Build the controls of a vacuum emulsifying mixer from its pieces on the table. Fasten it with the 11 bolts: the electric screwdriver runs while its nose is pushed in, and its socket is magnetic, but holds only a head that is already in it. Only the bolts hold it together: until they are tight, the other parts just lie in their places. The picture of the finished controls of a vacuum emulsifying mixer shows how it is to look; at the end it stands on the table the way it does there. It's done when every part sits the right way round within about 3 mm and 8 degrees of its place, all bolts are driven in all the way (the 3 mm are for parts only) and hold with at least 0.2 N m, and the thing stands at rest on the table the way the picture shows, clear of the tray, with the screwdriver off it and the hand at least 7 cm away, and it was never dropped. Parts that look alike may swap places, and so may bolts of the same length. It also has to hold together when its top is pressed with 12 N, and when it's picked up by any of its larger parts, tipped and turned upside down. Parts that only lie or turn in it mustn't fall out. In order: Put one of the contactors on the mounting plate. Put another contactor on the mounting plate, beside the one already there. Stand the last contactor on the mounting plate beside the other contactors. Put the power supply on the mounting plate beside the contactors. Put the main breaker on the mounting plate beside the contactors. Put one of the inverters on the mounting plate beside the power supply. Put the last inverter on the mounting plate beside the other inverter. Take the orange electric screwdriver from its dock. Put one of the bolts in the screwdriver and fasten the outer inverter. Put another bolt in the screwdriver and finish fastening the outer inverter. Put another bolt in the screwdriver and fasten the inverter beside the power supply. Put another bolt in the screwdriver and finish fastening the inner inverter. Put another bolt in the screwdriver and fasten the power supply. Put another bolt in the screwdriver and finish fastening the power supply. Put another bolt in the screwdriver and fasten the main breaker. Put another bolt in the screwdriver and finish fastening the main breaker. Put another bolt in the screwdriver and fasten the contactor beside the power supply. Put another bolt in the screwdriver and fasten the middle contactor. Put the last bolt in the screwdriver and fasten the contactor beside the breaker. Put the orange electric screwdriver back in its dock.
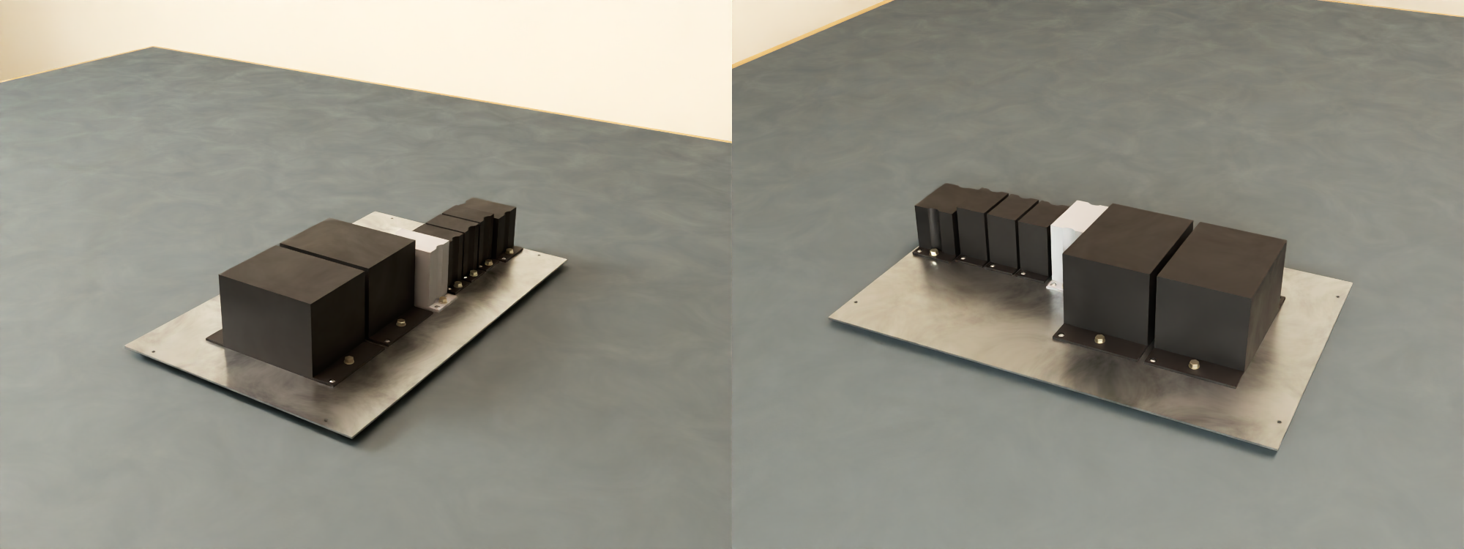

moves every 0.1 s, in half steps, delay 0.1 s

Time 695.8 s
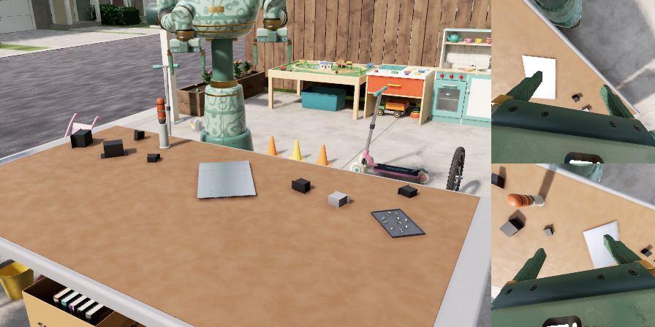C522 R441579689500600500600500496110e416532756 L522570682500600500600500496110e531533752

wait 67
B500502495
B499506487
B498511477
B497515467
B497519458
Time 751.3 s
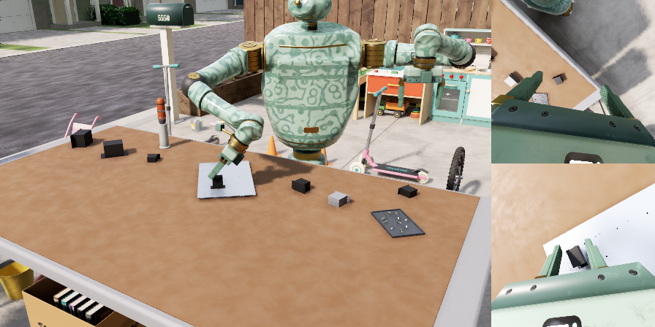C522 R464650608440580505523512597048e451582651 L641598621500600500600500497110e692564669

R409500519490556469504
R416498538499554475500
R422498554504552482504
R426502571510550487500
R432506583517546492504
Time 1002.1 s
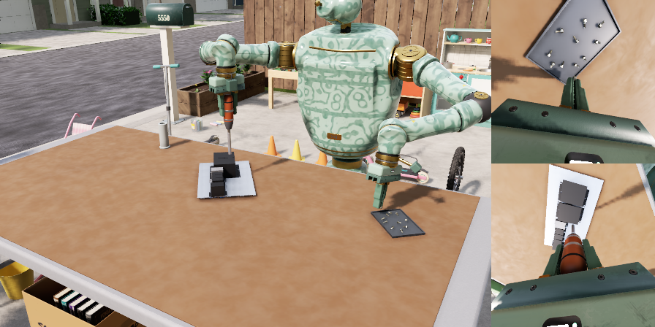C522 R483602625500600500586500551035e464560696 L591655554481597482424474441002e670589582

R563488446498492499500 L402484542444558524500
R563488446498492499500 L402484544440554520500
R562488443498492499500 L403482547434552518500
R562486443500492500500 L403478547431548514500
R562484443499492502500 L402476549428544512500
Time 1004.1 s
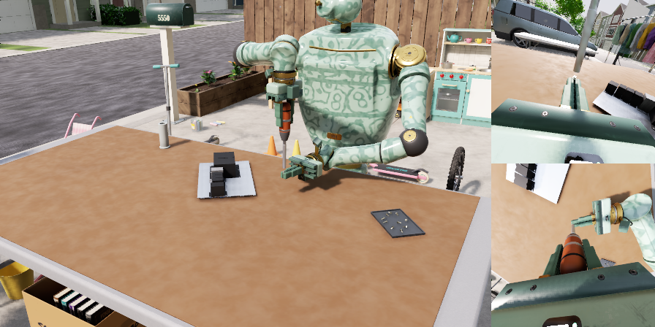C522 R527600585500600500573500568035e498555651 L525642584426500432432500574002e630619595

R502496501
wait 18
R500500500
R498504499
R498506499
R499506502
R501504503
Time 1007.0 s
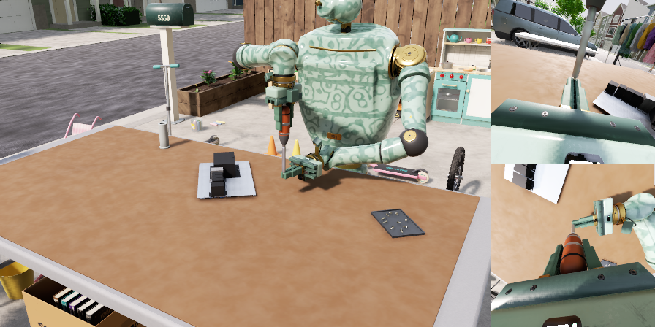C522 R526602585500600500574500568035e498557651 L525642584426500432432500574002e630619595

R502498505
R505498504
R504498500
R504498497501500498500
R501498498501506498500
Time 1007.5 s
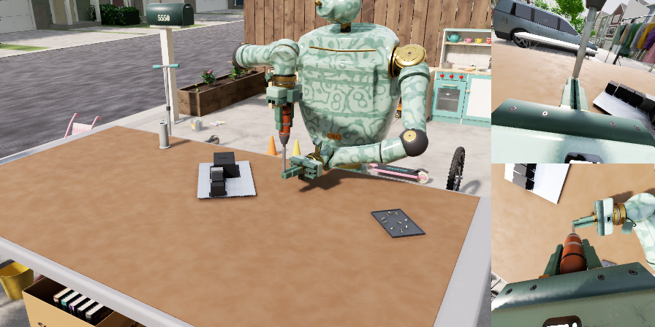C522 R526602585499600500573501568035e497557651 L526642584426500432432500574002e630619595

R502498501499514497500
R501500503498532499500
R502500501498552499500
R502502501498568499500
R502502501498576499500
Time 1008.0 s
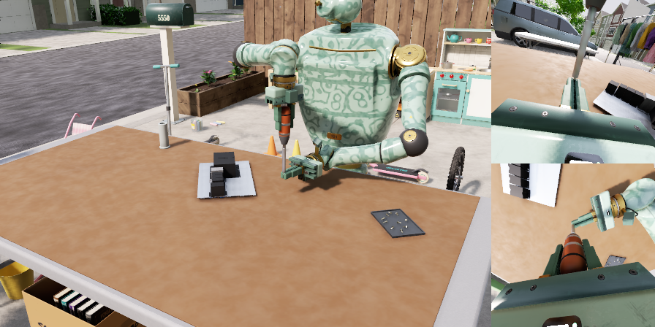C522 R526603585500600500587500550035e498555651 L526642584426500432432500574002e630619595

R502500501498580499500
R502500501498582499500
R502500501498582499500
R502500501498584499500
R502500501500584500500
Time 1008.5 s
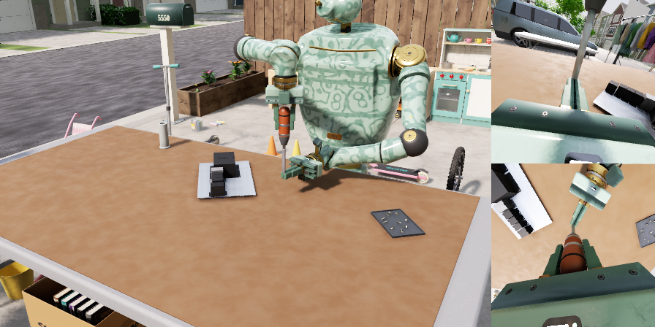C522 R527603585499600499598501480035e499549652 L526642584426501432432500574001e630619595

R502500501500584500500
R502500501498576499500
R499500502498568499500
R501500503498540499500
R502500501500506500500
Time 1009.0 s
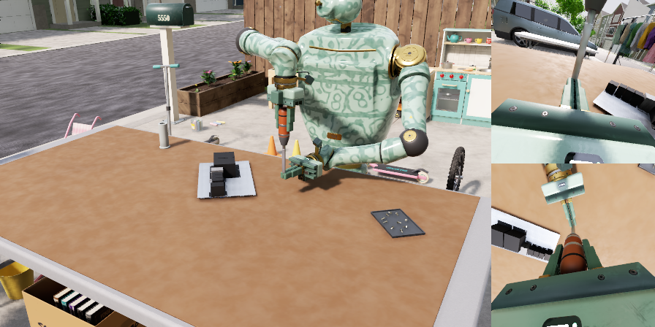C522 R527603585499600500561500421035e501544652 L525642584426501432432500574001e630619595

R502500501500470500500
R502500501500442500500
R501500503501422498500
R499498502501414498500
R499500502501420498500
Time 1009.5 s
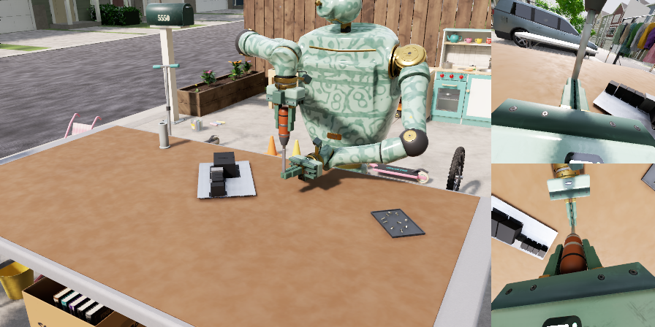C522 R527603585499600500581501442035e500546652 L526642584426500432432500574001e630619595

R499500502501432498500
R500500500500456500500
hold
R502498501500496500500
hold
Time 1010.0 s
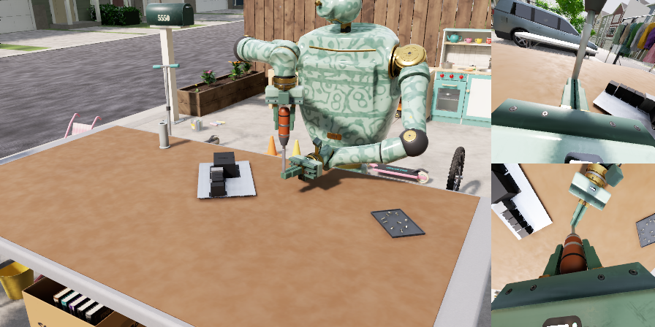C522 R526603585499600500599501487035e499551652 L525642584426501432432500574001e630619595

hold
hold
R502498501498494499500
R502498501498484499500
R500498500500466500500
R500498500501450498500
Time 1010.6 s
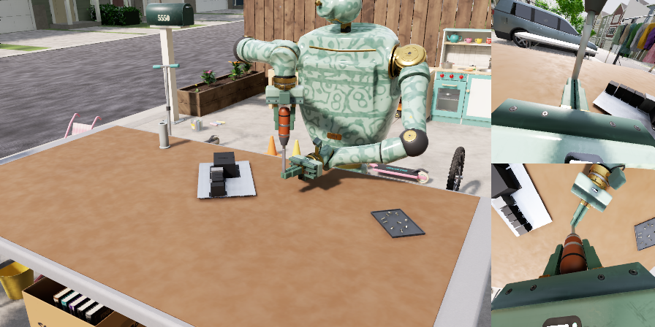C522 R526603585499600500600501495035e498551652 L525642584426500432432500574001e630619595

R501498503499440497500
R501498503498438499500
R501498503500448500500
R502498501500464500500
R502498501500480500500
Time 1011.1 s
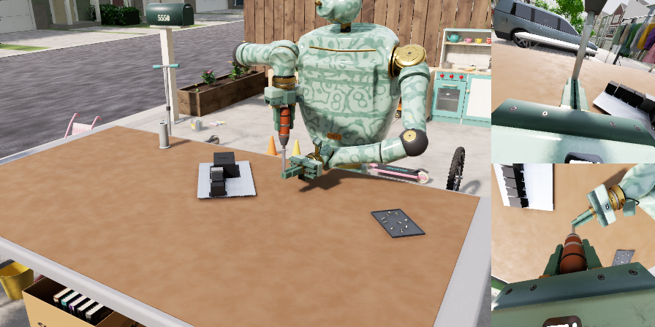C522 R526603585500600500590500543035e498555651 L525642584426500432432500574002e630619595

hold
hold
hold
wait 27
L500498500498500499514
L500498500500500500507
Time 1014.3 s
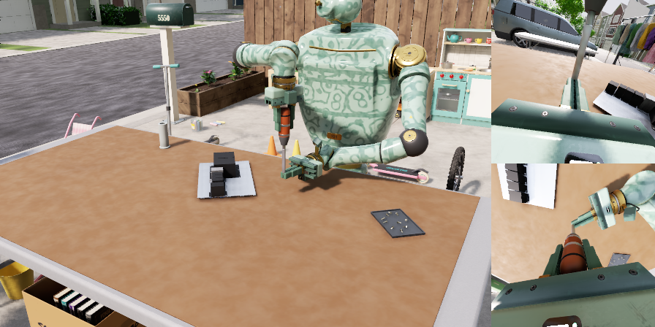C522 R526603585500600500588500548035e498556651 L525642584426500432432500574002e630619595

hold
L501498503
hold
R501494503 L506500507
R502488501498500499500 L512498512
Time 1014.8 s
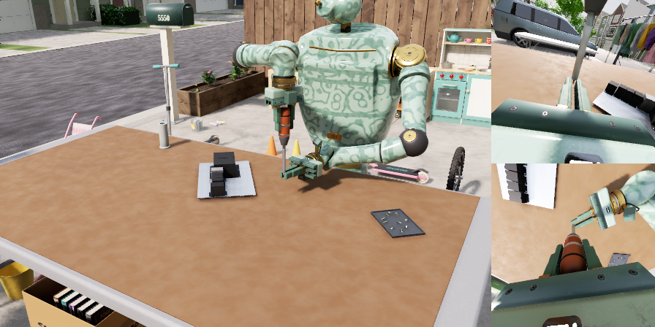C522 R526603585500600500588500548035e498556651 L525642584426500432432500574007e630619595

R500478500 L523498517502500501500
R499468502 L529500518507500503500
R497466507500502500500 L532502511520500509500
R491470514 L532504498535498514500
R481484522500504500500 L534506485551496519500e541496493
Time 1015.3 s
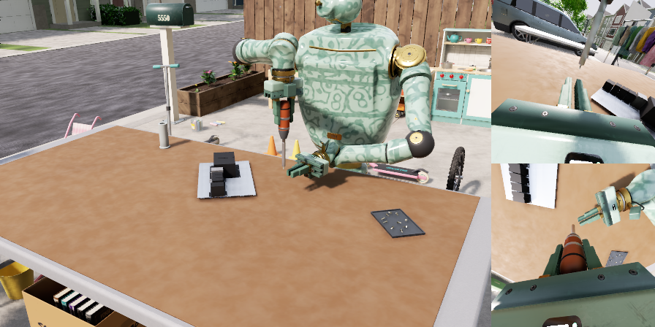C522 R526597586501600499588500547035e497553652 L532642587426504432432489573007e635621596

R471494528500508500500 L537508478563494525500
R461502537500510500500 L542510476570490529500
R454504545500512500500 L547512476572484530500
R448506553500512500500 L547512476570480529500
R444508558502514501500 L545512475570478529500e550494502
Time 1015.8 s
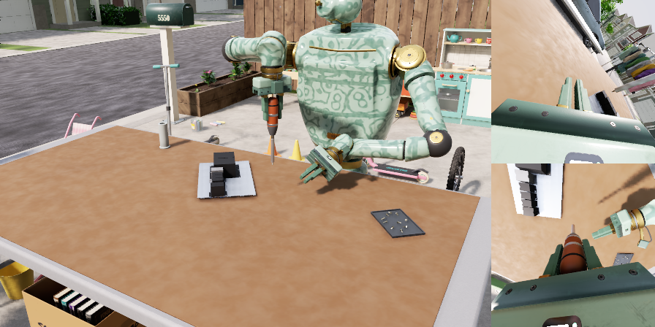C522 R516598595500600499591500540035e488552659 L542645582429526435436437544007e648620595

R443508559503514499500 L545512475569474526500
R443506559501514498500 L546510473568472525500
R443506559500514500500 L547510476568468525500
R443508559502514501500 L547508476567464523500
R443508559502514501500 L548510478565460522500e531490504
